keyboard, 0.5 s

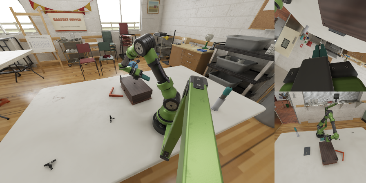R 86 371 659, 88 48 0, -31 57 76, 6. Camera 561, 0 60 80, 100 0 0

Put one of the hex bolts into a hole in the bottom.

> a82 f6 s43 i30 q15 l14 x6
